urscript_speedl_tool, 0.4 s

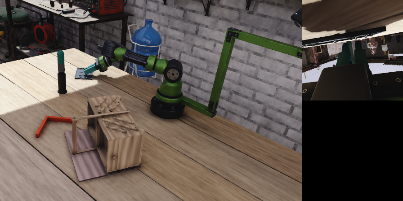R -301 677 1481, -85 48 -21, 23 0 -97, 12. Camera 708, 6 49 87, 99 -12 0

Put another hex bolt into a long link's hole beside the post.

speedl(in_tool([0.014, 0.000, 0.020, 0.02, 0.00, 0.01]), a=5)
rq_move(222)
